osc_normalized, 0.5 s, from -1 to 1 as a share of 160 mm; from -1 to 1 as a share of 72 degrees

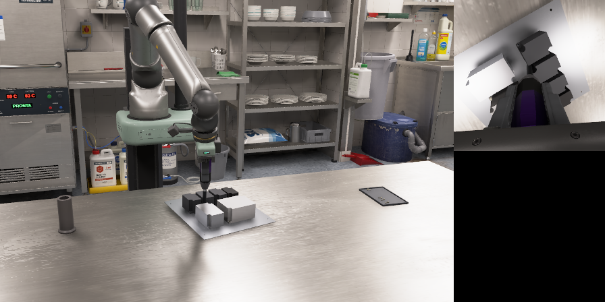R 528 74 142, -25 7 -97, -95 17 26, 30. Base. Camera 1756 -284 595, -90 31 -29, 32 95 2

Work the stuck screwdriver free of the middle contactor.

[-0.067, 0.018, 0.081, -0.010, -0.064, 0.001, 1.00, 0.000, 0.000, 0.000]
